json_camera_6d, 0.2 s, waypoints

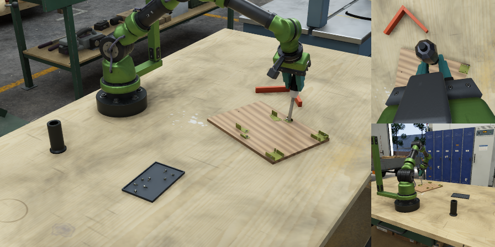R 329 -118 1479, 25 61 75, 84 25 -49, 28. Camera 1503, -2 -88 -48
{"arm": {"position": [0.329, -0.118, 1.479], "rotation": [0.484, -0.753, 0.445, 0.837, 0.251, -0.486], "gripper": 0.028}}

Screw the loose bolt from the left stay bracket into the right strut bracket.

{"arm": {"position": [0.329, -0.118, 1.480], "rotation": [0.482, -0.757, 0.441, 0.838, 0.250, -0.485], "gripper": 0.000}}
